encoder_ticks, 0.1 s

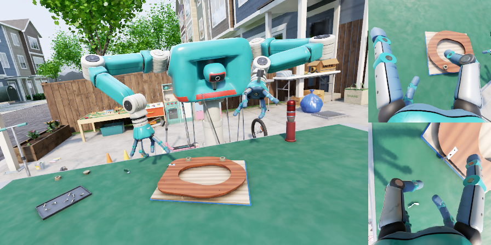R joints 56 82 -86 116 -102 53 -105, 353 -376 75, 3 10 -99, 89 -45 -2, 29, tips 0 -26 119, 86 0 117, 0 16 116, -86 0 117. L joints 74 45 -82 124 -146 59 40, 444 35 213, 54 -45 -71, 16 -77 62, 73, tips 0 45 124, 93 0 112, 0 -41 124, -95 0 109. Torso joints 486. Base. Camera 1107 -313 382, -96 12 -25, 15 98 -12
2683,2984,1065,3369,892,2649,856,29,0,-26,119,86,0,117,0,16,116,-86,0,117,2885,2561,1116,3460,386,2723,2509,73,0,45,124,93,0,112,0,-41,124,-95,0,109,486,0,0,2048

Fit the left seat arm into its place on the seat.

2674,3014,1063,3367,897,2648,842,55,0,-36,116,95,0,109,0,36,117,-96,0,108,2885,2560,1117,3460,386,2723,2509,68,0,41,123,96,0,109,0,-38,123,-97,0,108,486,0,0,2048
